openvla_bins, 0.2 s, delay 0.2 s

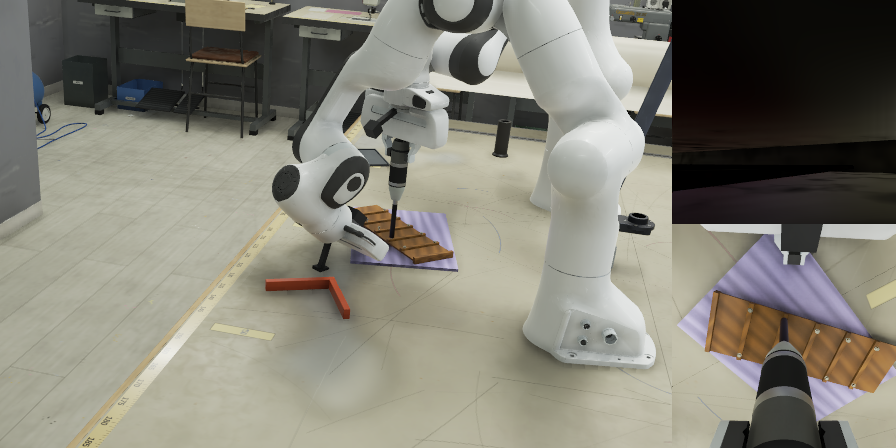R 131 -145 1703, -7 92 38, -73 -30 62, 37. L 49 46 1722, 50 43 75, -69 -31 65, 0. Camera 701, 7 -93 -37

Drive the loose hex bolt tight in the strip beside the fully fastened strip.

128 128 128 128 128 128 0 128 128 128 128 128 128 1
